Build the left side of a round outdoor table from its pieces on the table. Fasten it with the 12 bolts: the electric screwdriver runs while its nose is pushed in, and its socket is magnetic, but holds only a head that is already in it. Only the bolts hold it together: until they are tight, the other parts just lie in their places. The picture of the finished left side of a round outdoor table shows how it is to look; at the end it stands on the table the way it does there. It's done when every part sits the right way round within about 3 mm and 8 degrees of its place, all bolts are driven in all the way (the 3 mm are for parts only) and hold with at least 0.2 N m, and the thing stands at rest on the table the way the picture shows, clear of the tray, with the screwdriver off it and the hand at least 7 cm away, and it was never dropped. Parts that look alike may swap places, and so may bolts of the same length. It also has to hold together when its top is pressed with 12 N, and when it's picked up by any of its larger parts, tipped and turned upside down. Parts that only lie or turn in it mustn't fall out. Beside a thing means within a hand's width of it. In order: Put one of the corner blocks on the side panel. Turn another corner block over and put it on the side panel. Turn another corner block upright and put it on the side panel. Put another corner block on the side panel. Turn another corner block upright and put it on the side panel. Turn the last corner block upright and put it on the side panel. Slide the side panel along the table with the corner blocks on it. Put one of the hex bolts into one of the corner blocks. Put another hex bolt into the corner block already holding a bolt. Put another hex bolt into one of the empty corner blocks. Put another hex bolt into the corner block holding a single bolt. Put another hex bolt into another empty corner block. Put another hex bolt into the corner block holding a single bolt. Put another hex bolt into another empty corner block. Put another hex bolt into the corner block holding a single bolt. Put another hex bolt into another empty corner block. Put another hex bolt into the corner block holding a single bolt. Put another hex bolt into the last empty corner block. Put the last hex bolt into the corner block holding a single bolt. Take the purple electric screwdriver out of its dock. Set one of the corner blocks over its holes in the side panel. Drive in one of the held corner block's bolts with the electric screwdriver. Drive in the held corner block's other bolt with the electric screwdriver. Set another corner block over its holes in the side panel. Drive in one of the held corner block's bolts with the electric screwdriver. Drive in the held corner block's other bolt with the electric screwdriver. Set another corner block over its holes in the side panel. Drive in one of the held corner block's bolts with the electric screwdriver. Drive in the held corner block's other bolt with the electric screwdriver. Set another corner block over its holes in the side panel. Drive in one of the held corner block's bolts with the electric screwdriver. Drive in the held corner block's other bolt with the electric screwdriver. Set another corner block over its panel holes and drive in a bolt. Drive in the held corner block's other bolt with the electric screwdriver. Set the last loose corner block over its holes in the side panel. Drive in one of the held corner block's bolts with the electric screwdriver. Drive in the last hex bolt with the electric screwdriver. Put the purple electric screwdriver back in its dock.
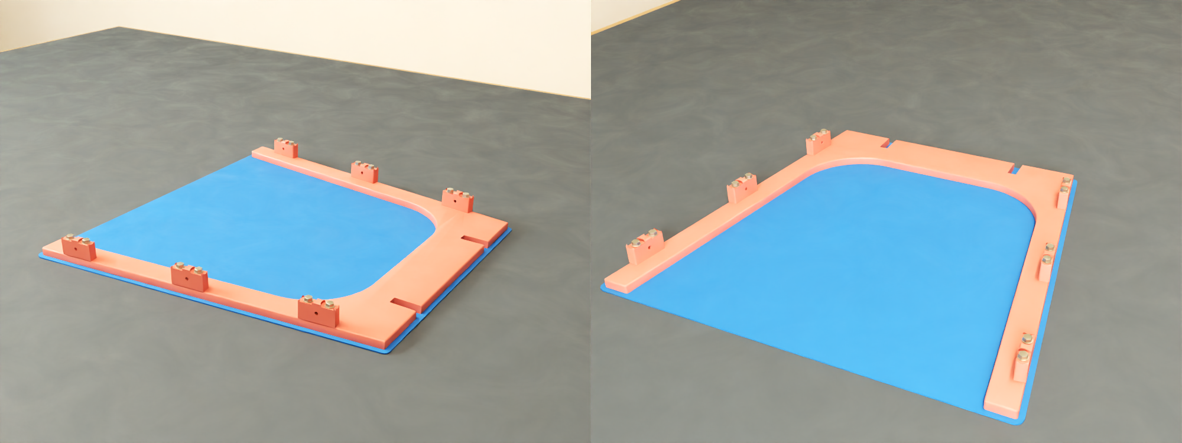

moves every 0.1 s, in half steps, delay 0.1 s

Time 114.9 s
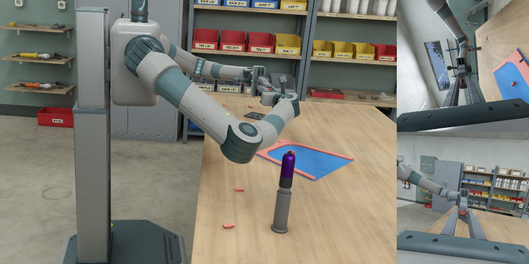C518 R574594679488501599599500512028e533603543 L574594678512500401500600500020e502599802

R506504470495500503500 L494498540
R513510458487500503500 L491500556502500499514
R525524447474500505500 L492504577507500496500
R535536437461502508500 L494510594515500491500
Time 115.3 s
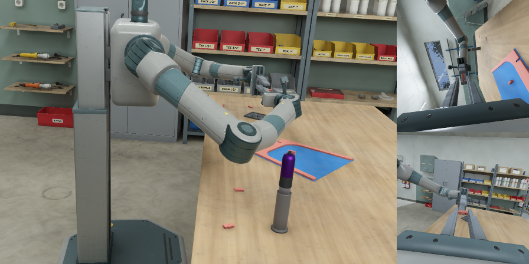C518 R575595675488503599599501512028e532601541 L573594683512500401500600500034e499599804

R546550429447504513500 L498518609525502484500
R554558423436506514500 L502526618535504478500
R559562418432508515500 L506530626544506474500
R561564417428510514500e536388505 L506534632548508474500
